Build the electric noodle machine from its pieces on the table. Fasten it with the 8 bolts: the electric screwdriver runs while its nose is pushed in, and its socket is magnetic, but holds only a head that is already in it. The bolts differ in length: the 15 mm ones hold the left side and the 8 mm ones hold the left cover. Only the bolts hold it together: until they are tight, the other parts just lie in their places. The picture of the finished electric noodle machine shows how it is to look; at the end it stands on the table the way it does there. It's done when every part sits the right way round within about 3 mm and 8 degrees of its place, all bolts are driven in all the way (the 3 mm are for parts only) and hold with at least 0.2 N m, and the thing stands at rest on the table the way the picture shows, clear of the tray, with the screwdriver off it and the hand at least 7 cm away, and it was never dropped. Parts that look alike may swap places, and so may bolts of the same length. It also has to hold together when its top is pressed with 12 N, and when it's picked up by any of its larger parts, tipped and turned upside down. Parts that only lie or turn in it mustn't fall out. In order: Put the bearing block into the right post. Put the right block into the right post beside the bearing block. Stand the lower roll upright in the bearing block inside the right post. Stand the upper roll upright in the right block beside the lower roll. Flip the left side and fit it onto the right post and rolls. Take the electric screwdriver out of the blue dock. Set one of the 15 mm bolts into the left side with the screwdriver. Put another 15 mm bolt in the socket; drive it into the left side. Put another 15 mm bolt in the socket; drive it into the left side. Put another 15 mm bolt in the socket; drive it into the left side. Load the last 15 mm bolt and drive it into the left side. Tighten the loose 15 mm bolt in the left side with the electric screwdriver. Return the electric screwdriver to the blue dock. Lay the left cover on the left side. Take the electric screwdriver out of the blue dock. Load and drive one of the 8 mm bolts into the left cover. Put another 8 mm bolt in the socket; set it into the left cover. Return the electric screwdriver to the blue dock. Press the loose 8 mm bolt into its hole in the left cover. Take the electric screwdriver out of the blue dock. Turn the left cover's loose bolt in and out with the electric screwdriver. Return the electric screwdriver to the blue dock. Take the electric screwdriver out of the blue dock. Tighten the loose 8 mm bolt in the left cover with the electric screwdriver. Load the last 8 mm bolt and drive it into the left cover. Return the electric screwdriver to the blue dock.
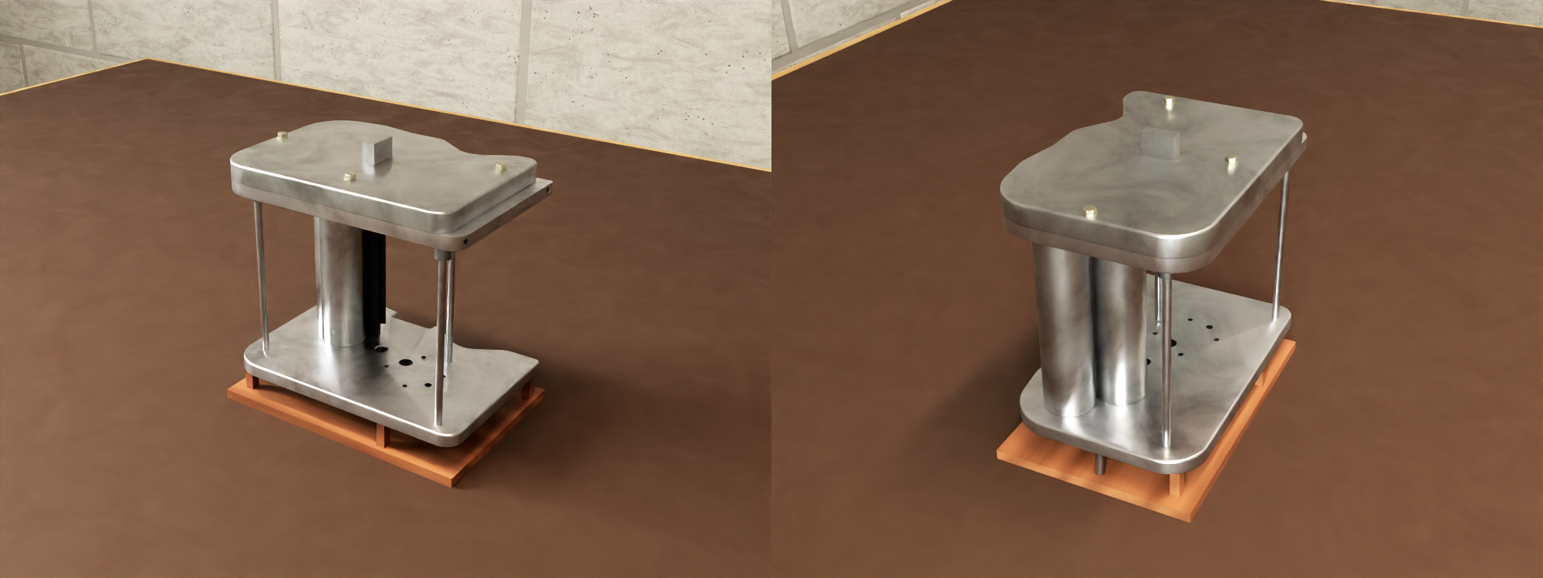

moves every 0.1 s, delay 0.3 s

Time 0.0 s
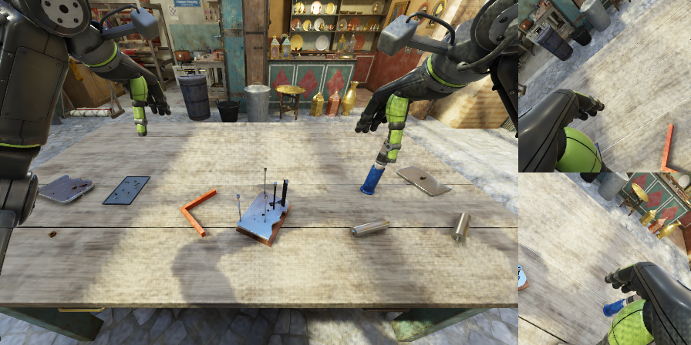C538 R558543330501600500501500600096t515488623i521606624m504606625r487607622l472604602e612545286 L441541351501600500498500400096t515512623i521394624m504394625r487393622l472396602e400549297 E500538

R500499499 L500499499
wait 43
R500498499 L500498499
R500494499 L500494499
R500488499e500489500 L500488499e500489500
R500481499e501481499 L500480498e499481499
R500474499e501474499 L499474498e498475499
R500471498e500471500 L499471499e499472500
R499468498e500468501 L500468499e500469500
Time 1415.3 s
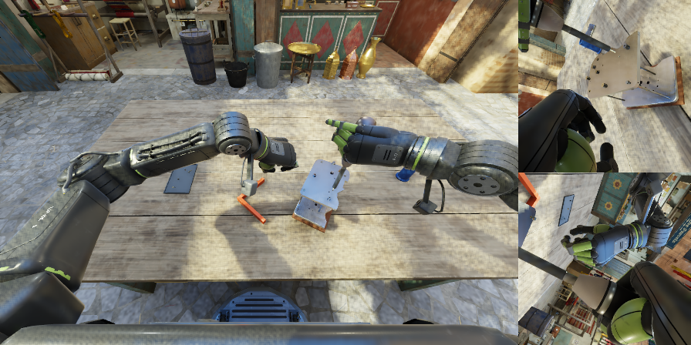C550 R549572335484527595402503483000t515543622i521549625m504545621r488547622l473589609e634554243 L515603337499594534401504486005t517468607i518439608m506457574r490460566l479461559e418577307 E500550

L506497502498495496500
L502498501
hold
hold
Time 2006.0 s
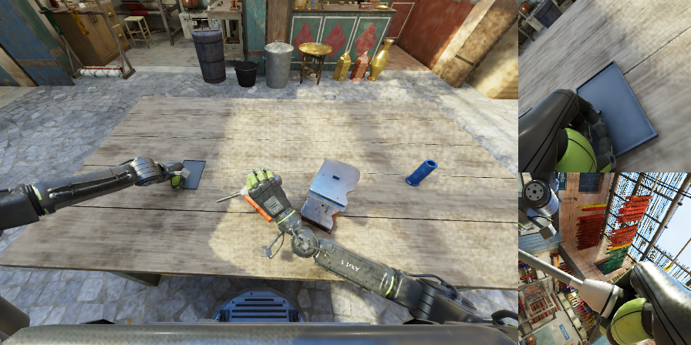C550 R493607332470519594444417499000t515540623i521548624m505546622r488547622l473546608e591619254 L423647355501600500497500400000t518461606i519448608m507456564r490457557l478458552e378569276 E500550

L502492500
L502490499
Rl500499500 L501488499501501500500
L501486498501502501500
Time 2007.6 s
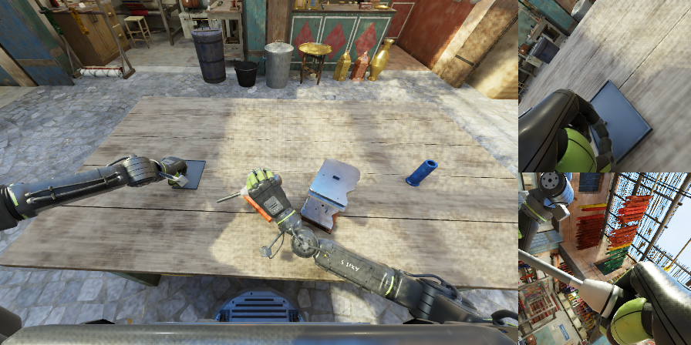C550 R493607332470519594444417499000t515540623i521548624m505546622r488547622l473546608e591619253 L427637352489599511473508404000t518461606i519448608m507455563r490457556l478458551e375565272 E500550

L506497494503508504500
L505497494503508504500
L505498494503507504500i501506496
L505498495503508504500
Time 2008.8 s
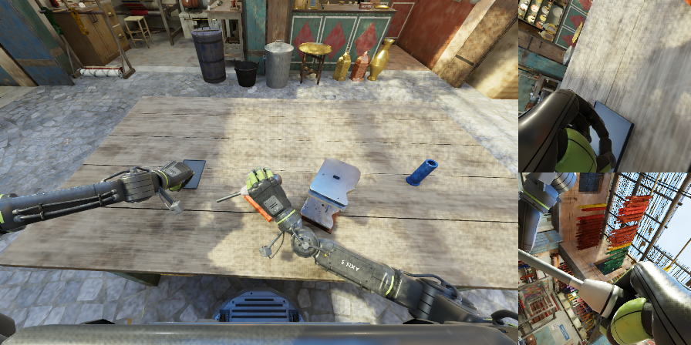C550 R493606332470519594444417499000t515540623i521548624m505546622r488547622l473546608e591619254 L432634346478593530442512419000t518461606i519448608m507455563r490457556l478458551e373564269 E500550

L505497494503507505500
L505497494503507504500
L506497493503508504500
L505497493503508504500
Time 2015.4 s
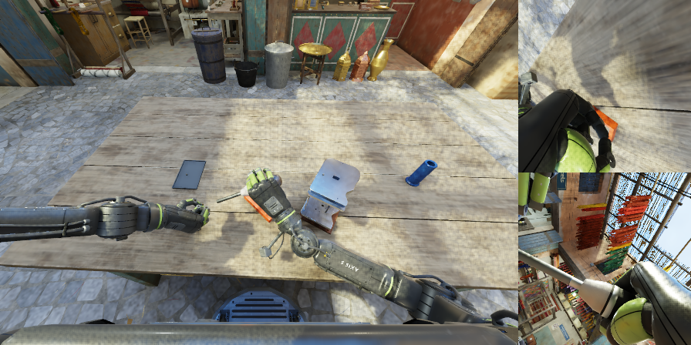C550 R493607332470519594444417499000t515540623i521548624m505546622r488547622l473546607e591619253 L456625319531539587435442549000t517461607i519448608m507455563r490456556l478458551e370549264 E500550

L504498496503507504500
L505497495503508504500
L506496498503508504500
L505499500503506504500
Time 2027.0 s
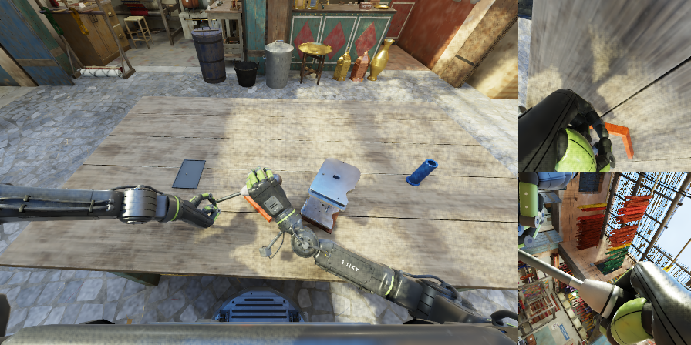C550 R493606332470519594444417499000t515540623i521548624m505546622r488547622l473546607e591619253 L465625322551533580467422553000t517461607i519448608m507455563r490456556l478458551e375550274 E500550

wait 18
L501498499
L502498498e499505498
hold
L502498499
Le500504499
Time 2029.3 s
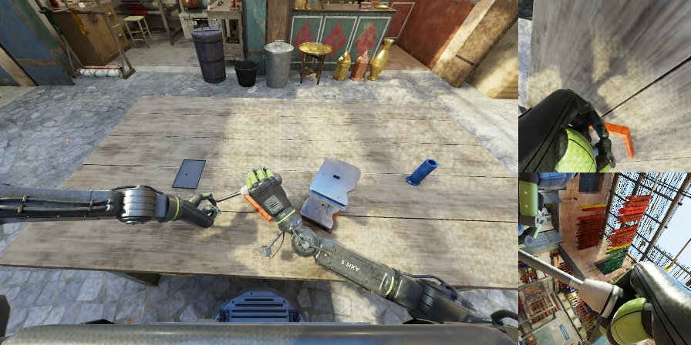C550 R493606332470519594444417499000t515540623i521548624m505546622r488547622l473546607e591619253 L465625322551533580467422553000t517461607i519448608m507455563r490456556l478458551e375551274 E500550

Re500496500 L502499500
hold
L502499500
L502500500
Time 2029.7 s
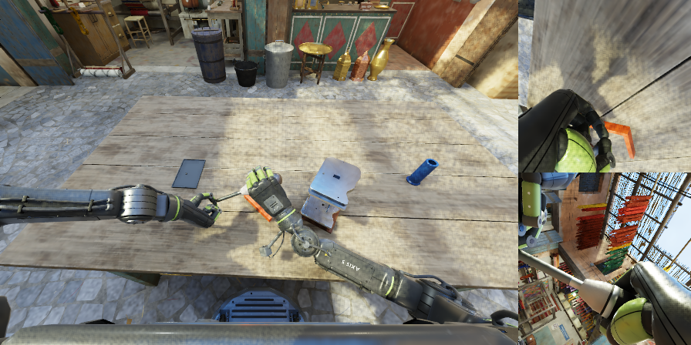C550 R493605332470519594444417499000t515540623i521548624m505546622r488547622l473546607e591619253 L466624322551533580467422553000t517461607i519448608m507455563r490456556l478458551e374552273 E500550

hold
hold
hold
hold
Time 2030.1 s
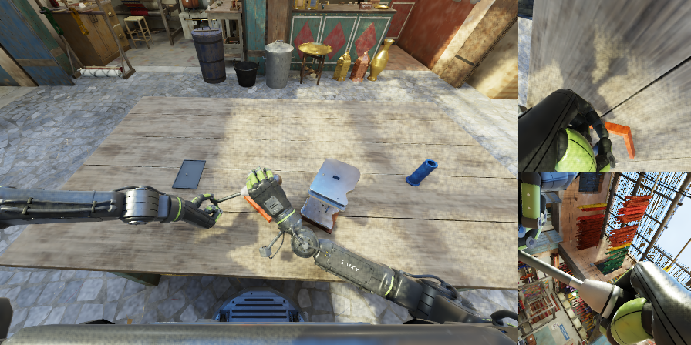C550 R493607332470519594443418499000t515540623i521548624m505546622r488547622l473546607e591619253 L466625322551533580467422553000t517461607i519448608m507455563r490457556l478458551e374553274 E500550

hold
hold
hold
hold
hold
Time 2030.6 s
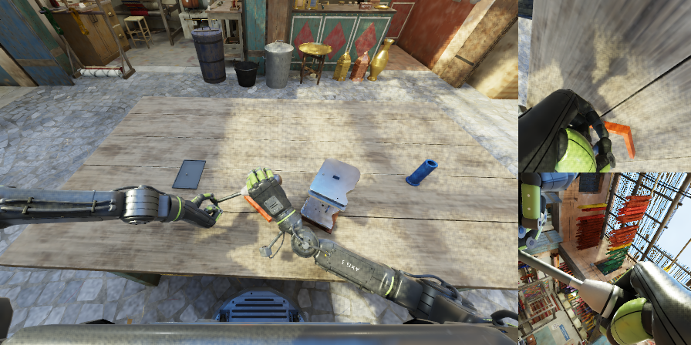C550 R493606332470519594443418499000t515540623i521548624m505546622r488547622l473546607e591619253 L466625322551533580467422553000t518461607i519448608m507455563r490456556l478458551e374553274 E500550

hold
hold
hold
hold
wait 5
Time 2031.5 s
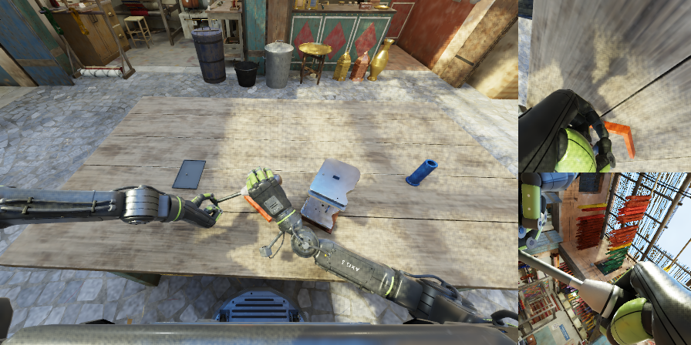C550 R493606332470519594443418499000t515540623i521548624m505546622r488547622l473546607e591619253 L466625322551533580467422553000t518461607i519448608m507455563r490457556l478458551e374553274 E500550

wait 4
L501498499
L501498498
L501499499
hold
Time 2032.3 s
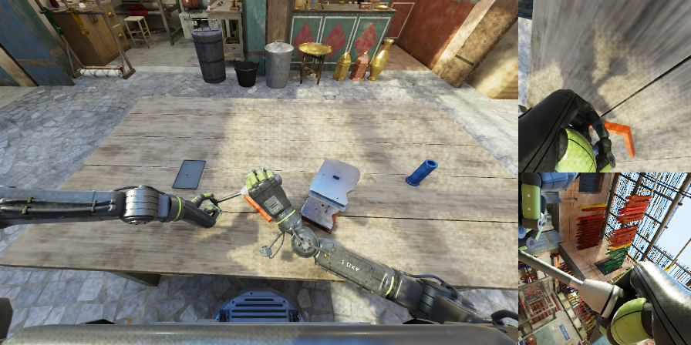C550 R493606332470519594444417499000t515540623i521548624m505546622r488547622l473546607e591619253 L466625322551533580467422553000t518461607i519448608m507455563r490456556l478458551e374553274 E500550

hold
L501499500
hold
hold
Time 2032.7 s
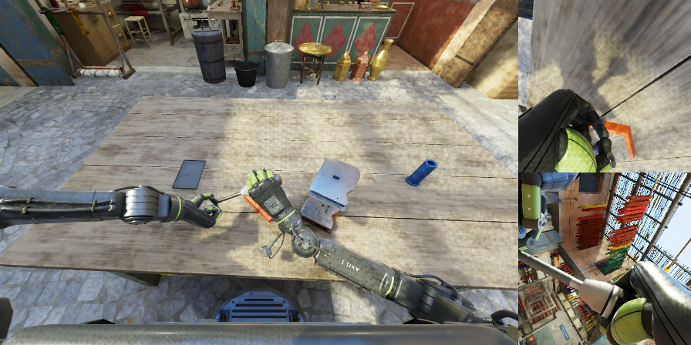C550 R493606332470519594444417499000t515540623i521548624m505546622r488547622l473546607e591619253 L466625322551533580467422553000t518461607i519448608m507455563r490457556l478458551e374553274 E500550

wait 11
Rl500498500
hold
hold
hold
Rl499499499
hold
hold
hold
hold
hold
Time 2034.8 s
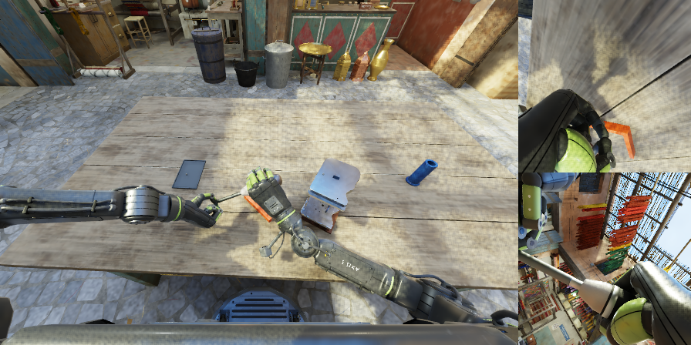C550 R493606332470519594443418499000t515540623i521548624m505546622r488547622l473545607e591619253 L467625323551533580467422553000t518461607i519448608m507455563r490456556l478458551e375553274 E500550

hold
Rt506525489
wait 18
Rl498499500
hold
hold
Rl499499500
hold
hold
hold
hold
hold
hold
hold
hold
hold
hold
hold
Rl500498499
hold
hold
hold
Rl499499500 L501499500
hold
L502499500498497503500
L501499499496493506500
L501498498495491507500
L502498499495491507500
L502498499497494505500
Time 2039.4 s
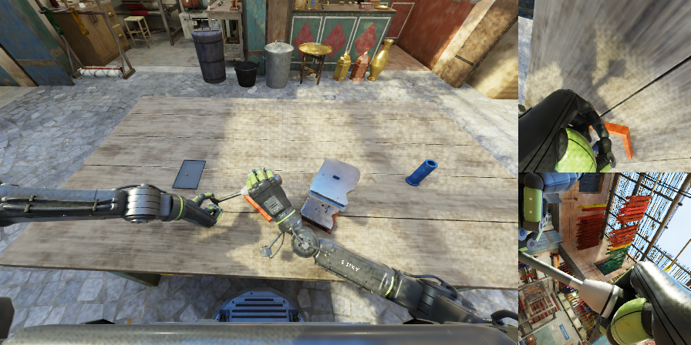C550 R493606332471519594443418499000t515540623i521548624m505546622r488547622l473546607e591619253 L467625323547536580468422554000t518461607i519448608m507455563r490456556l478458551e375553275 E500550

hold
hold
hold
hold
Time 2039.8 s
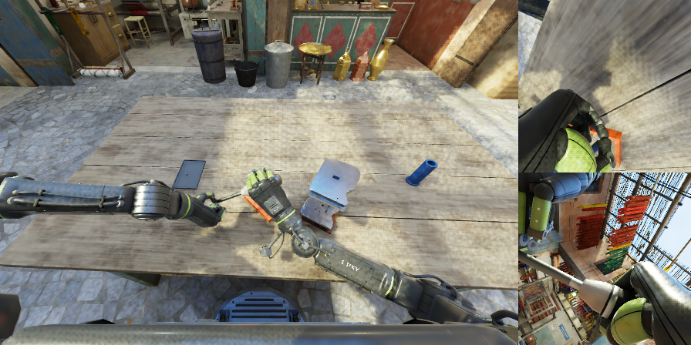C550 R493606332470519594443418499000t515540623i521548624m505546622r488547622l473546607e590619253 L466625323536544583469422555000t518461607i519448608m507455563r490456556l478458551e378553279 E500550

hold
hold
hold
hold
hold
Ri498480489
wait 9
Rl499499500 L501499499499499500500
L501499499498496503500
L501499499496493506500
L501499498495492507500
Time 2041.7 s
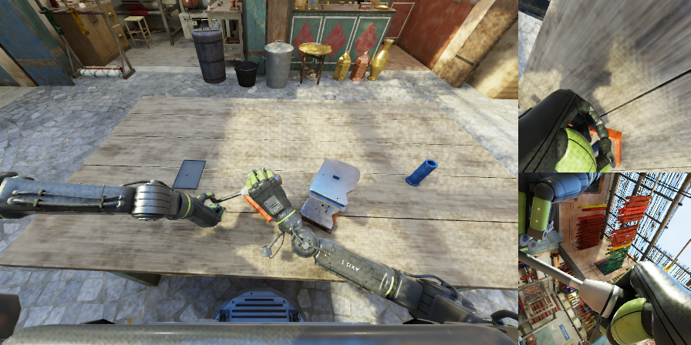C550 R493606332470519594443418499000t515540623i521548624m505546622r488547622l473546607e591619253 L466625323536544583468423555000t518461607i519448608m507455563r490456556l478458551e378553279 E500550

L501498499495492507500t499496498
L501498499497494504500
hold
hold
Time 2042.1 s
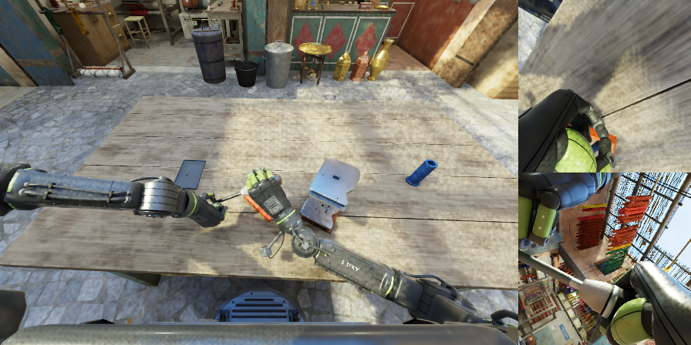C550 R493607332470519594443418499000t515540623i521548624m505546622r488547622l473546608e591619253 L466626322524551583469423556000t518461607i519448608m507455563r490456556l478458551e381553284 E500550

hold
hold
hold
hold
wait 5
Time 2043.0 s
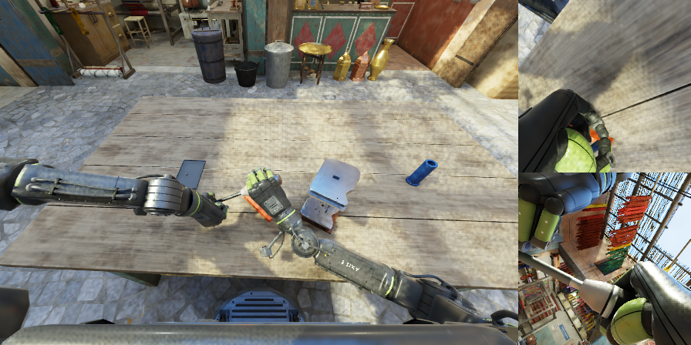C550 R493606332470519594443418499000t515540623i521548624m505546622r488547622l473546608e591619253 L466625322520553582469424557000t517461607i519448608m507455563r490456556l478458551e383552286 E500550

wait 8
L500499499499501501500
L500498500496502501500
L500498500493504500500
L500498499491505500500
L500498499491505500500
L501498500491506500500
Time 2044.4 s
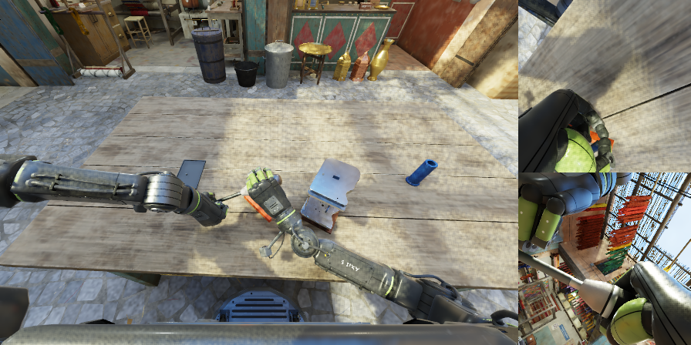C550 R493606332470519594443418499000t515540623i521548624m505546622r488547622l473546608e591619253 L466625322521556580471426560000t517461607i519448608m507455563r490456556l478458551e384551286 E500550

L501499501491506500500
L500498500491505500500
L500498499492505500500
L501498499495503500500
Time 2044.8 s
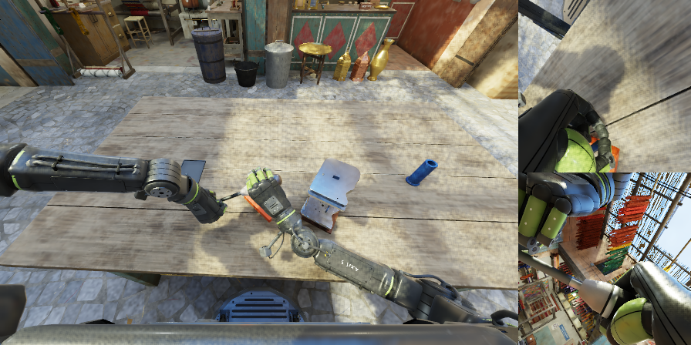C550 R493606332470519594443418499000t515540623i521548624m505546622r488547622l473546608e591619253 L466625322528566569476435572000t517461607i519448608m507455563r490456556l478458551e384547287 E500550

L501499499
hold
Lt501496499
hold
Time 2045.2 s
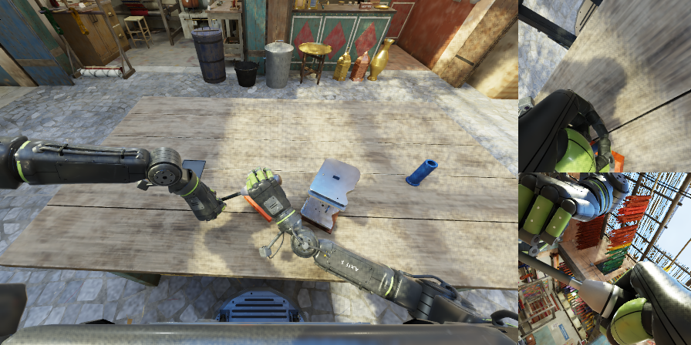C550 R493606332471518594443418499000t515540623i521548624m505546622r488547622l473546608e590619253 L466625322531573561480442579000t517461607i519448608m507455563r490456556l478458551e385546288 E500550

hold
hold
hold
Rl500498499
hold
hold
Rl499499500
hold
hold
hold
hold
hold
hold
hold
hold
hold
hold
hold
hold
Rl499499500
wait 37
L500499499499498503500
L499498498498496506500
Rt505524490 L498499499498497505500
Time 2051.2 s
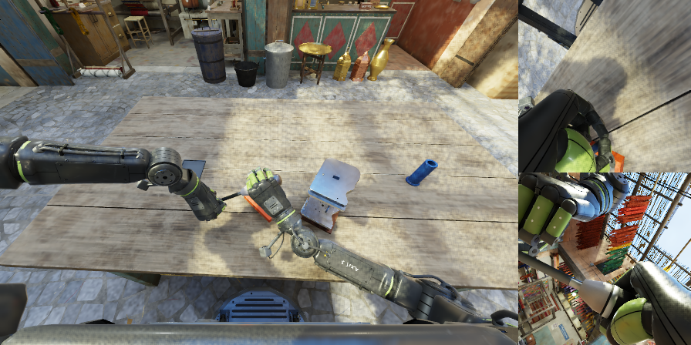C550 R493606332471518594443418499000t515540623i521548624m505546622r488547622l473546608e590619253 L466625322531573561480442579000t517461607i519448608m507455563r490456556l478458551e385546288 E500550

L498501499
L496502499t501496498
L496501499
L498501500t501495497i501504498
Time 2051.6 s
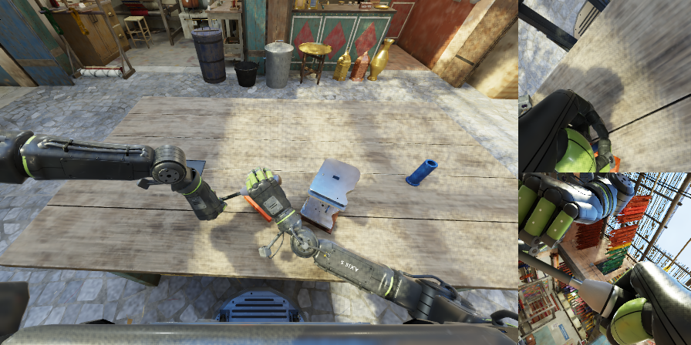C550 R493606332471518594444417499000t515540623i521548624m505546622r488547622l473546608e590619253 L465625322525576561481443580000t517461607i519448608m507455563r490456556l478458551e387544290 E500550

hold
hold
hold
hold
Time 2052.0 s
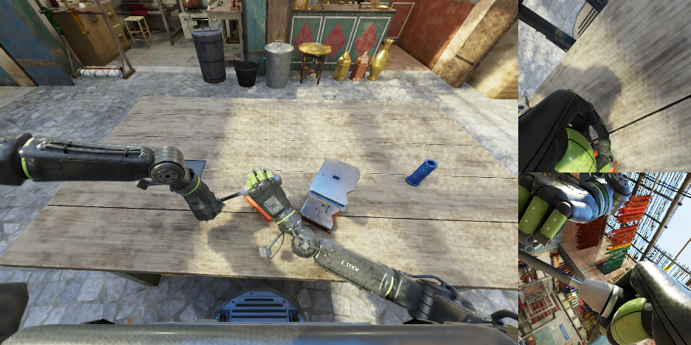C550 R493606332471519594444417499000t515540623i521548624m505546622r488547622l473546608e591619253 L464626322524576560480443580000t517460606i520449607m507455563r490456556l478458551e387545289 E500550

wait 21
Lt501499499i500500499m500501502r499501502l500500501
Lt500504500i499494500m500500506r500502506l500501503
Lt500507501i499490501m500502508l500502505
Lt500507501i499491501m500501508r500502507
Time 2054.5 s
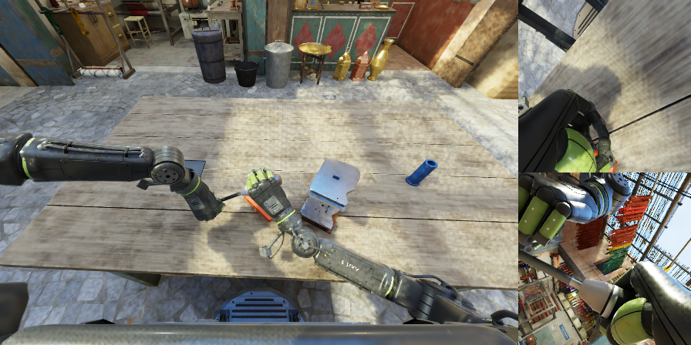C550 R493606332470519594444417499000t515540623i521548624m505546622r488547622l473546608e590619253 L464626322525576560481443580000t518460606i520449607m507455563r490457556l478458551e387545289 E500550

Li499495500m500500506
Lt500502500i499498500l501500502
Lr500500502
Lr500500501l501500502
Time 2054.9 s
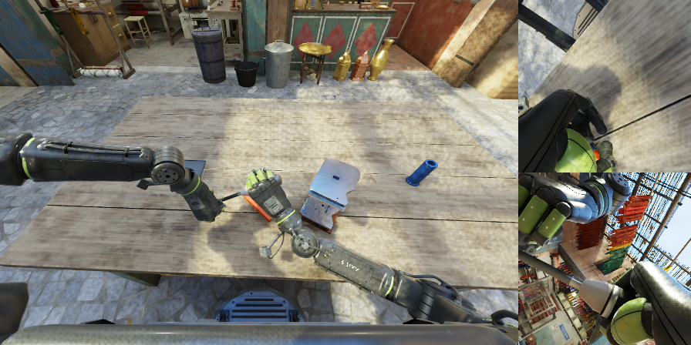C550 R493606332470519594444417499000t515540623i521548624m505546622r488547622l473546608e590619253 L464626322525576560481443580003t518466607i519440608m507457572r490459564l478460556e387545289 E500550

Ll500500502
hold
L499496497
L497493494
L495491491l501501500
L493489488
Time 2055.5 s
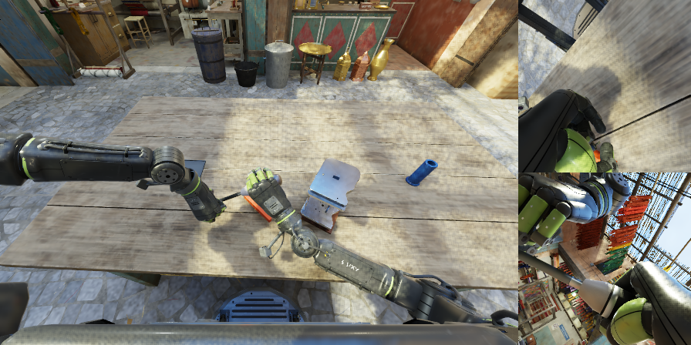C550 R493606332470519594444417499000t515540623i521548624m505546622r488547622l473546608e590619253 L464626322525576560481443580005t518467607i518439608m507456574r490460566l478460559e387545289 E500550

L491485485
R501498500 L491484485500499500500
R503495500499502498500 L497489492499498500500
R507491501498504496500 L505494501498495500500
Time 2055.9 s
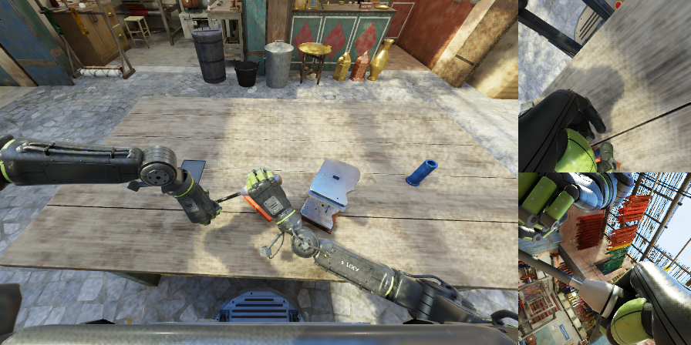C550 R493606332470519594444417499000t515540623i521548624m505546622r488547622l473546608e590619253 L461622318525576561481443580005t518467607i518439608m507456574r490460566l479461559e384544285 E500550

R512484503497505493500 L512496506496492499500
R518477505497507491500 L517495508495489498500e514494515
R520470506496509488500 L523493509494486497500
R522468507495510485500 L527491510493484497500
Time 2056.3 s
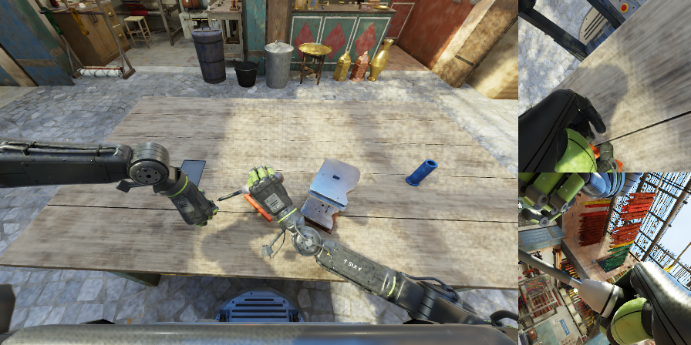C550 R495604333475521594440420502000t515540623i521548624m505546622r488547622l473546608e591620252 L461618316522577560476444580005t518467607i518439608m507456574r490460566l479461559e381542283 E500550

R522469507494509484500 L527490511493483497500
R523471508494509484500 L526491511493483497500
R523473508494508483500t505525489m500498499 L526491509493484496500e521494516
R523474509493506483500 L526490508493484496500
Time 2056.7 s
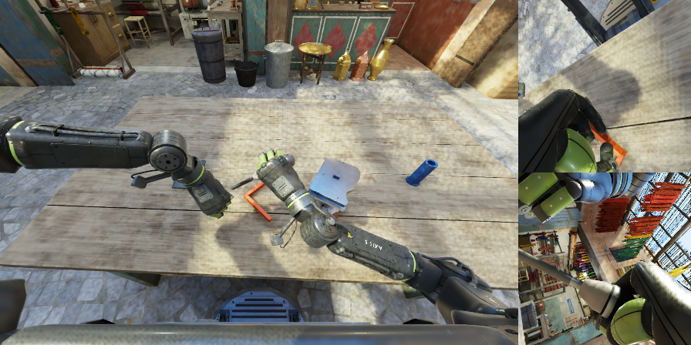C550 R504592336492530595428432515000t515540623i521548624m505546622r488547622l473546608e597612262 L470616320512582556457453578005t518467607i518439608m507456574r490460566l479461559e389540290 E500550

R524475509492505483500 L526490509493483496500
R526476508492503483500 L526492510493483497500
R530476508492501483500 L526493512493484496500
R533475509492500484500 L526493513494484496500
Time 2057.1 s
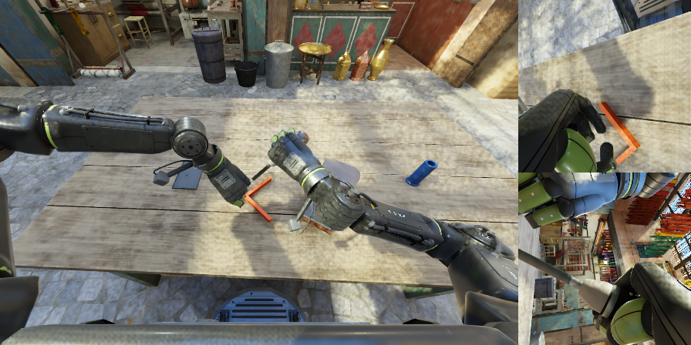C550 R515582340510538592416454528000t515540623i521548624m505546622r488547622l473546608e602597275 L481613324503587549437464569005t518467607i518439608m507456574r490460566l479461559e398538297 E500550

R534476510493497485500 L525492512495483495500
R534478511493493485500 L524491512496483494500e517495507
R538480510494491487500 L524492511496484494500
R540482509496488489500 L524492511497484493500
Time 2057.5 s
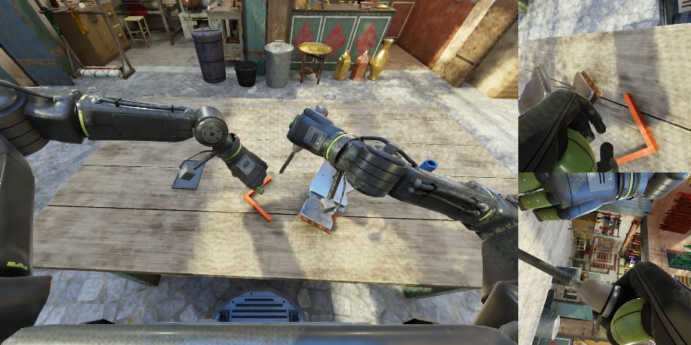C550 R528573344522544587408479533000t515540623i521548624m505546622r488547622l473546608e610578279 L492610329497592539420474554005t518467607i518439608m507456574r490460566l479461559e406538302 E500550

R540487510499486491500 L525492511497484492500
R537491511502484493500 L525492510498483492500
R534497511504484496500 L524492510498483492500e518491504
R531501510505485498500 L524491509498484492500
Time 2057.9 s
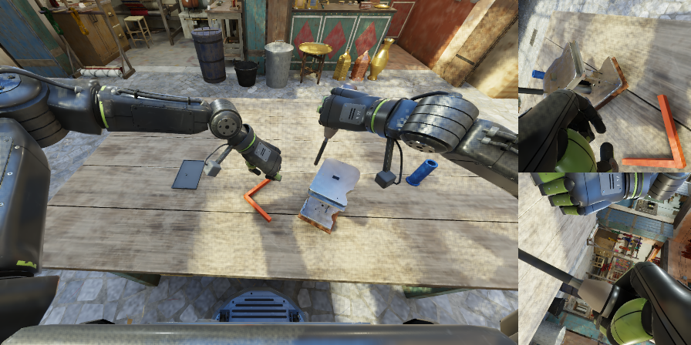C550 R547565349515545588401501517000t515540623i521548624m505546622r488547622l473546608e624560264 L504607335497595532406487531005t518467607i518439608m507456574r490460566l479461559e415536305 E500550

R525506507505487499500 L523491509498484492500
R517508505505490499500 L523491509497483492500
R509510503503494499500 L522491510497483492500
R503510501 L521491509498484493500
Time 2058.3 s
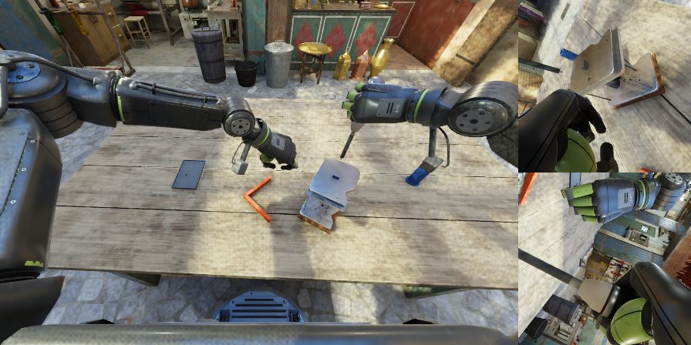C550 R559565353500539592400504498000t515540623i521548624m505546622r488547622l473546608e628558255 L513604339500596528401497511005t518467607i518439608m507456574r490460566l479461559e420533307 E500550

R500507499500499500500 L519492508498485494500e518496502
R498504498 L516493507499487494500
R498502498 L510496505499491495500
L506496504499495497500
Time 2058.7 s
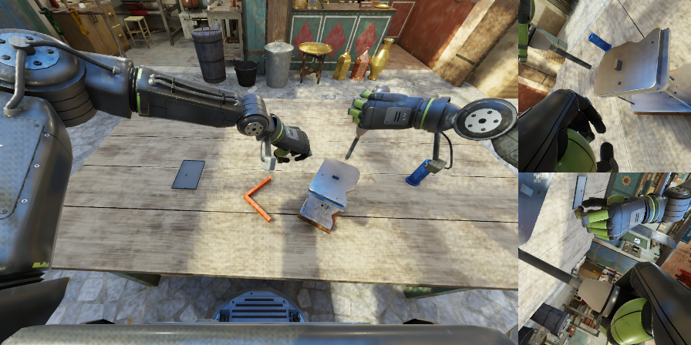C550 R563570355493535593401505490000t515540623i521548624m505546622r488547622l473546608e628559251 L523601343504597525401507486005t518467607i518439608m507456574r490460566l479461559e429528307 E500550

L502498501500497499500
hold
hold
hold
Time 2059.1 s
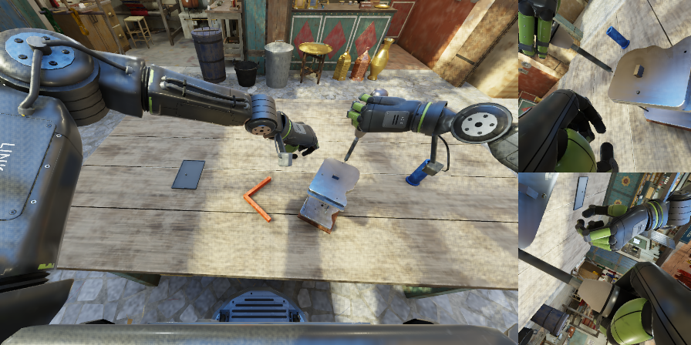C550 R562571355493535593401505490000t515540623i521548624m505546622r488547622l473546608e628559250 L528599345506597523404512475005t518467607i518439608m507456574r490460566l479461559e433528308 E500550

hold
hold
hold
hold
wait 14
